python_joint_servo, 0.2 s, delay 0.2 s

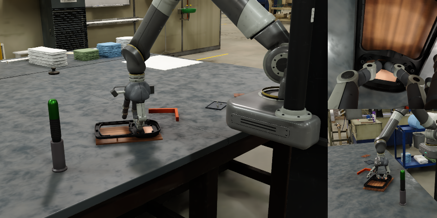R joints -25 39 -11 105 1 44 21, 570 156 42, -1 1 -100, 90 -43 -2, 4, tips 0 -13 175, 30 116 164, 0 14 177, -30 116 164. Torso joints 705. Base. Camera -512 1049 542, 69 -66 -30, -69 -72 -1
arm.servo_j([-0.440, 0.673, -0.188, 1.839, 0.012, 0.768, 0.370])
arm.gripper.move(0.004)
arm.move_thumb(0.000, -0.013, 0.175)
arm.move_index(0.030, 0.116, 0.164)
arm.move_middle(0.000, 0.014, 0.177)
arm.move_ring(-0.030, 0.116, 0.164)
torso.move(0.705)
base.move(0.000, 0.000, 0.000)

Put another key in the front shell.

arm.servo_j([-0.440, 0.681, -0.186, 1.835, 0.014, 0.763, 0.371])
